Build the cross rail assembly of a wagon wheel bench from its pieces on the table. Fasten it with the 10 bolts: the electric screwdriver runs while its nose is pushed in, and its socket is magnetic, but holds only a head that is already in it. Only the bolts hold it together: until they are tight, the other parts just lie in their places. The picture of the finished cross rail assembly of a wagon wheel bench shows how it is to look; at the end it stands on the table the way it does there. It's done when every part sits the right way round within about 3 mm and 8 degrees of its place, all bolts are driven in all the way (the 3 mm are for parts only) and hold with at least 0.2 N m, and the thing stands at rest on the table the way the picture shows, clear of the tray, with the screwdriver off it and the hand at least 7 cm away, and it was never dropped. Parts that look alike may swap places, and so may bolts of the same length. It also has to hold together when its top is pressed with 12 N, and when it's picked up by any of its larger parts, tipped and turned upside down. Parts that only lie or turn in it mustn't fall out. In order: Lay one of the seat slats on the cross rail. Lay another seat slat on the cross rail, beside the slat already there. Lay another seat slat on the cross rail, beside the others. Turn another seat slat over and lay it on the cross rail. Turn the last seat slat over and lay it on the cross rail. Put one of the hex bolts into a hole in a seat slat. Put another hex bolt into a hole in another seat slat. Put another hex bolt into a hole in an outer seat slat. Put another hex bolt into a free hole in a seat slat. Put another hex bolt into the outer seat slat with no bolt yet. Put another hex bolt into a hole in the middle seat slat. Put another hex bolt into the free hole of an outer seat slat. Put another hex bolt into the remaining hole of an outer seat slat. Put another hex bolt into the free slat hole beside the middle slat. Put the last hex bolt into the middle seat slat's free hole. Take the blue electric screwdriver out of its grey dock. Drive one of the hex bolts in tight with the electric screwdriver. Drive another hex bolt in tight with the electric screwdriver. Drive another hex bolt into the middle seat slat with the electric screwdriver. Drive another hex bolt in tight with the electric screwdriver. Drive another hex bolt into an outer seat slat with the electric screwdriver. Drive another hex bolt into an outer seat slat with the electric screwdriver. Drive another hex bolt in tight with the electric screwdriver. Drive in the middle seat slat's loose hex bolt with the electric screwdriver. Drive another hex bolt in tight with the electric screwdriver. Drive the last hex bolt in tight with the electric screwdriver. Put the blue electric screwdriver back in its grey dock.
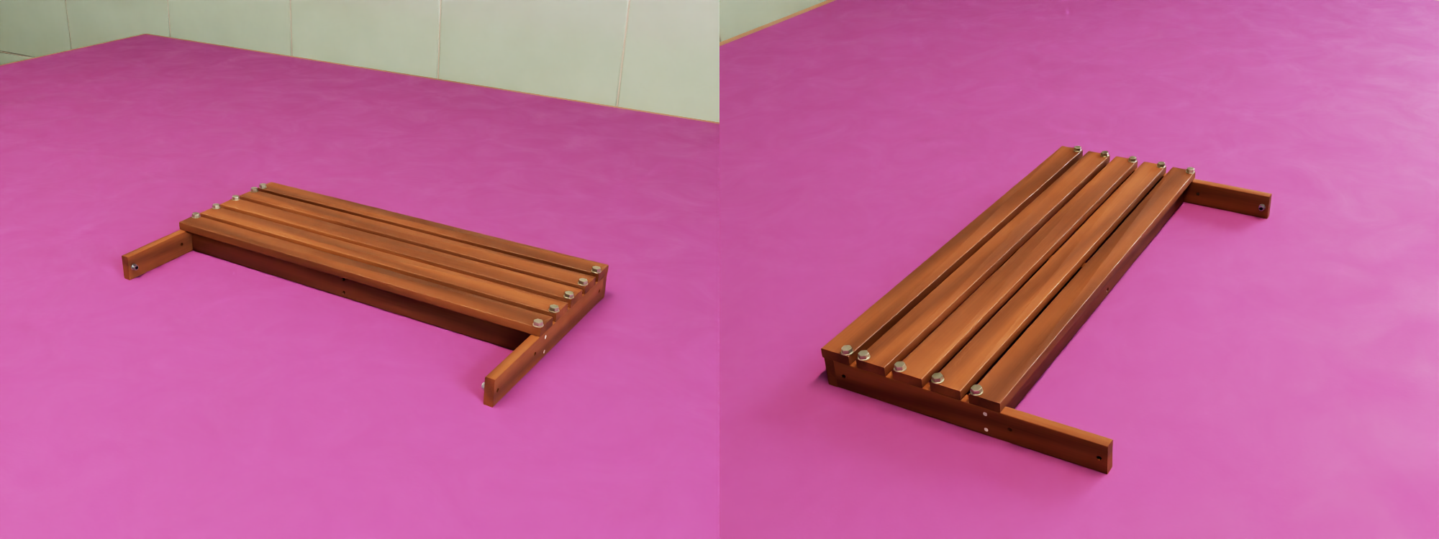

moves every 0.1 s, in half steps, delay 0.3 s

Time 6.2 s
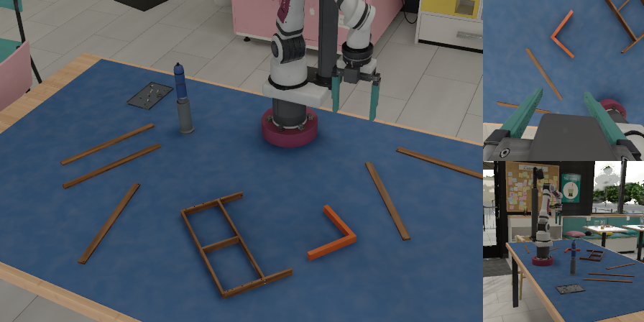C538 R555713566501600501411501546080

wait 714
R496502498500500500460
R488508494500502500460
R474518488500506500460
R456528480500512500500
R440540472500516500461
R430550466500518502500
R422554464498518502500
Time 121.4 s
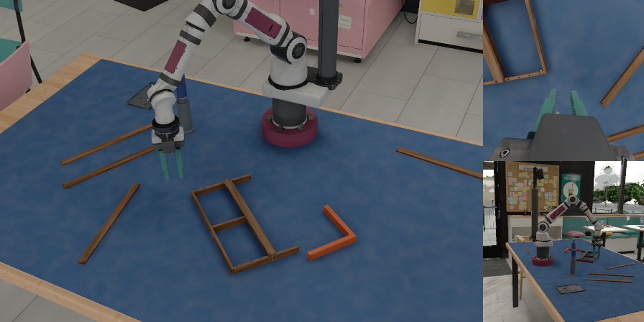C538 R432769587501600499400501505026

R410508564502560502500
R412510566502558502500
R414512564502558502500
R418514560502554502500
R432520550502544502500
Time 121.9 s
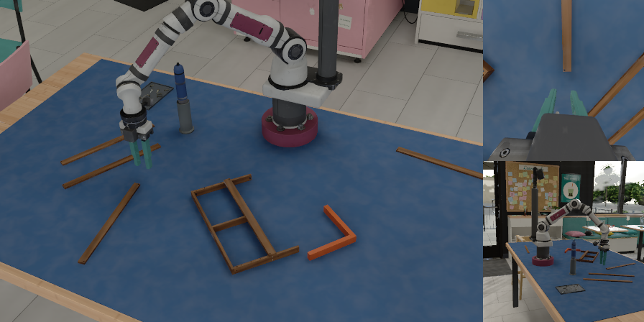C538 R411771602501600500414501551026

R450526536500532502500
R470524520500520502500
R486520508
hold
R498504500
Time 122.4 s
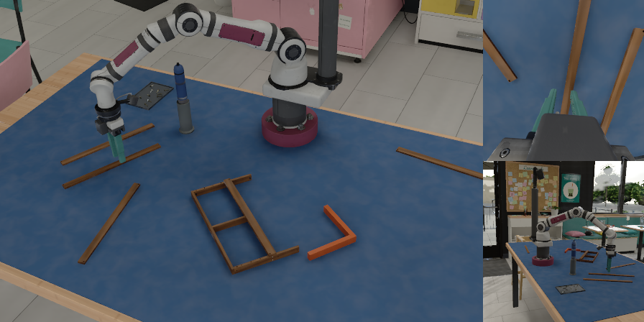C538 R394776615502600500441501580026

hold
hold
hold
hold
hold
hold
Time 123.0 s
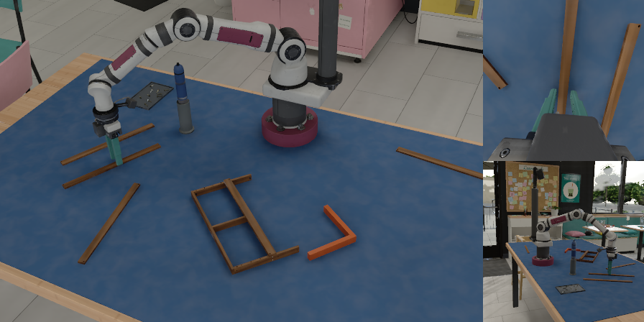C538 R393778615501600500442501581026

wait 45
R500502500
R500506498502500500500
R500508498
R500508500
R500506500500500502473
R500504500
R500500500500500500500
R500500500
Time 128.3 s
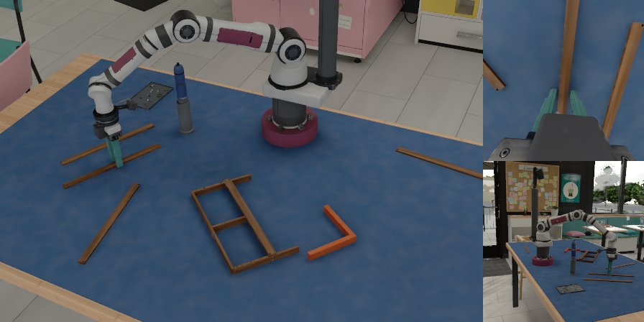C538 R393780615500600501442500581026

hold
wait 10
R500498500
R500488500
R502474500
R502458498
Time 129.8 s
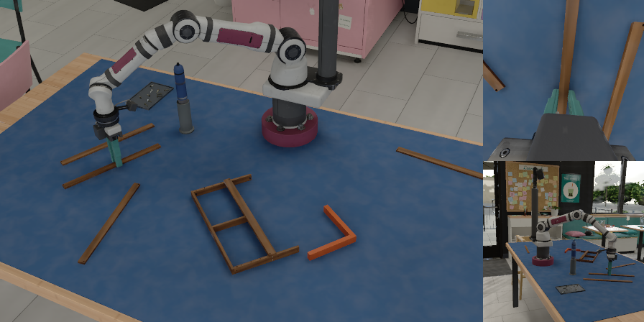C538 R393780615501600501442500581017

R508450494500498498500
R520458486500492498500
R536476474500484496500
R558490456500474494500
R574496444498468494500
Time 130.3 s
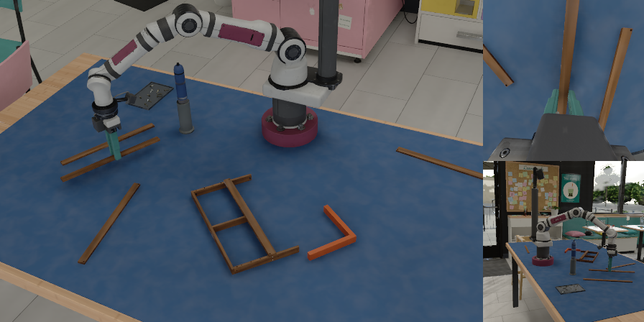C538 R395770613501600501440500580017

R582500438498466492500
R586500436498464492500
R588500434498462492500
R590500434498462492500
R588500434498462490500
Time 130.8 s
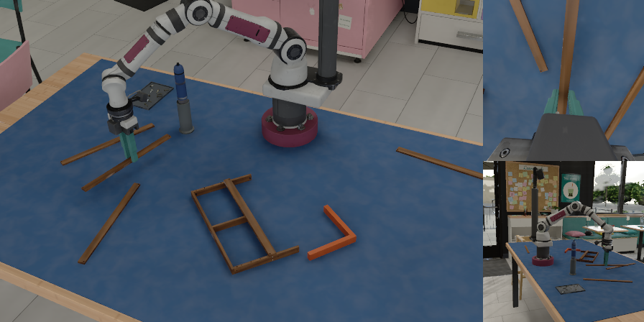C538 R411769601504600501422503563017

R586498434496462490500
R586498436496462490500
R588498436496462492500
R588500436498462492500
R586500434498462492500
